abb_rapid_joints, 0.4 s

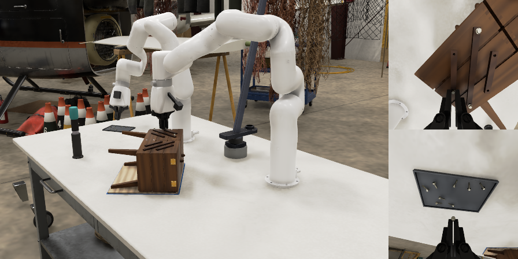R joints -26 13 -52 134 41 57 -147, 221 -692 81, 35 25 -90, -65 76 -4, 2. L joints 62 5 -4 119 0 56 -24, 312 -80 184, 1 0 -100, 99 13 1, 6. Camera 1191 1366 635, -56 -78 -27, -81 58 -2
T_ROB_R: MoveAbsJ [-25.5,12.9,-52.2,133.6,40.5,57.1,-147.2], vmax, fine, tool0;
T_ROB_R: g_MoveTo 1.8;
T_ROB_L: MoveAbsJ [62.1,4.6,-3.6,119.0,-0.1,56.3,-24.1], vmax, fine, tool0;
T_ROB_L: g_MoveTo 6.1;

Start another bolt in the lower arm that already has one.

T_ROB_R: MoveAbsJ [-25.5,12.8,-52.2,133.7,40.5,57.0,-147.2], vmax, fine, tool0;
T_ROB_R: g_MoveTo 0.0;
T_ROB_L: MoveAbsJ [59.2,3.5,-0.2,120.8,0.2,55.8,-76.7], vmax, fine, tool0;
T_ROB_L: g_MoveTo 0.0;
